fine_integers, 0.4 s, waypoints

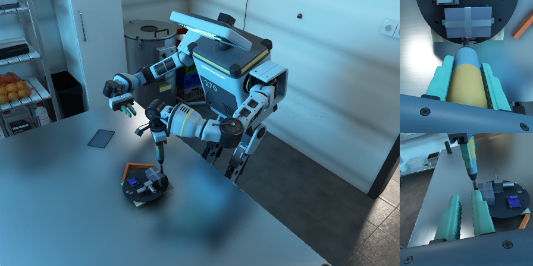R 529 -137 255, 0 98 -19, 100 0 0, 15. L 542 116 201, -2 5 -100, -34 -94 -4, 34. Base. Camera 1127 1029 1113, -53 -60 -60, -77 64 5
52918,-13723,25481,-13515,-13463,-11137,1539,54220,11616,20122,-30503,5418,487,3379,0,0,0

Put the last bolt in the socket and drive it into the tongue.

52784,-13721,25562,-13516,-13471,-11148,1539,54208,11553,20751,-30420,5414,8,0,1,17,0
